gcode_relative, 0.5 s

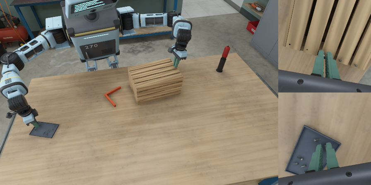R 562 -484 27, -1 0 -100, -97 -24 1, 10. L 503 449 184, 2 -14 -99, -100 -9 0, 6. Base. Camera 1342 -26 931, -66 17 -73, 30 95 -4

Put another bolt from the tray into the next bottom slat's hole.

T1 G91 G1 X-0.1 Y0.0 Z-11.1 A0.0 B0.0 C0.3 S9.8
T2 G91 G1 X-0.1 Y0.0 Z-3.2 A0.0 B0.0 C0.0 S0.2
